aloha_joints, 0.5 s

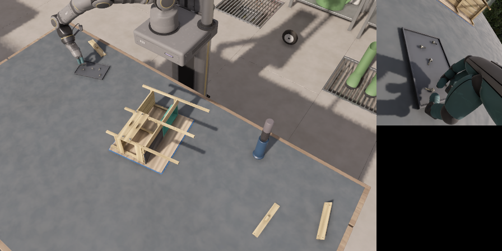R joints 30 73 -37 73 -112 -83 33, 369 -282 12, -7 5 -100, 47 88 1, 5, tips 15 27 91, 15 52 92, 5 37 63. Torso joints 568. Base. Camera 1060 824 1138, -49 -33 -81, -57 82 1
[0.527, 1.269, -0.644, 1.279, -1.954, -1.446, 0.568, 0.06, 0.015, 0.027, 0.091, 0.015, 0.052, 0.092, 0.005, 0.037, 0.063, 0.568, 0.000, 0.000, 0.000]

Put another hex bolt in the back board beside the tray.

[0.521, 1.278, -0.635, 1.309, -1.944, -1.423, 0.542, 0.06, 0.015, 0.027, 0.091, 0.015, 0.052, 0.092, 0.005, 0.037, 0.063, 0.568, 0.000, 0.000, 0.000]
